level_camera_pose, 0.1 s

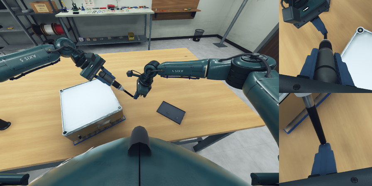R -22 451 378, -38 92 0, -1 0 100, 0. L -143 326 377, 64 77 1, -54 45 -71, 29. Base. Head 0 48. Camera 529, 0 74 67, 100 0 0
R495613344462592500499500600000 L464581344564577501446545429029 B500500500 E500500

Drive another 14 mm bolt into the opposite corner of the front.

R494613344 L464581344564577501446545429015
